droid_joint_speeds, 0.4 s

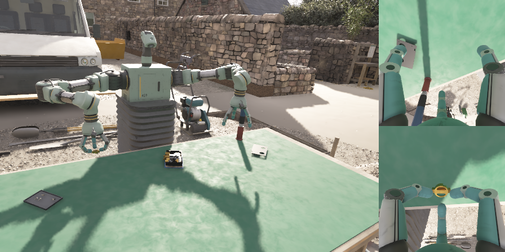R joints 82 73 -83 112 -125 106 -49, 421 -402 102, 3 4 -100, -60 -80 -5, 33, tips 0 -28 133, 22 13 132, -18 10 130. L joints 110 48 -107 86 -111 108 -89, 540 328 200, -1 0 -100, 0 -100 0, 142, tips 0 82 147, 71 -41 147, -71 -41 147. Torso joints 288. Base. Camera 1531 -582 650, -80 49 -35, 50 86 7

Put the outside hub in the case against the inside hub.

[-0.10, -0.50, 0.17, 0.09, -0.18, 0.17, 1.44, 0.87, 0.000, 0.000, 0.000, 0.000, 0.000, 0.000, 0.000, 0.000, 0.000, 0.00, 0.00, 0.00, 0.00, 0.00, 0.00, 0.00, 0.00, 0.000, 0.000, 0.000, 0.000, 0.000, 0.000, 0.000, 0.000, 0.000, -0.001, 0.000, 0.000, 0.000]
